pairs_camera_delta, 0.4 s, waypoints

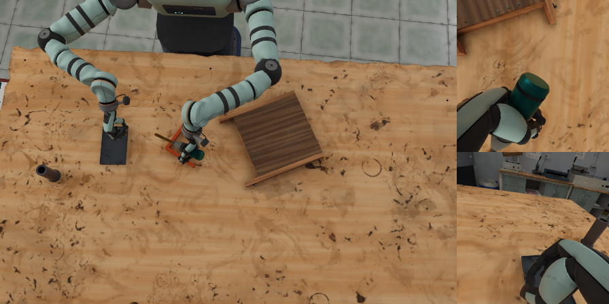R -373 -63 1445, 47 42 78, -57 82 -10, 0, tips 15 32 90, 16 43 91, 6 36 58. L -156 27 1354, -57 78 24, -34 3 -94, 0, tips 12 -40 101, 21 -41 103, 4 -33 97. Base. Camera 1466, 1 -25 -97

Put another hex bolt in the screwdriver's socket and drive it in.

R: position x=+27 y=-8 z=-13 rotation rx=-4.5 ry=+6.8 rz=-10.5 grip=+1 thumb thumb_x=+0 thumb_y=+1 thumb_z=-1 index index_x=+0 index_y=-1 index_z=-1 middle middle_x=+0 middle_y=+0 middle_z=+0 | L: position x=+0 y=-1 z=-1 rotation rx=+0.1 ry=+0.0 rz=+0.0 thumb thumb_x=+0 thumb_y=-12 thumb_z=-5 index index_x=-6 index_y=+15 index_z=-7 middle middle_x=-1 middle_y=+4 middle_z=-3
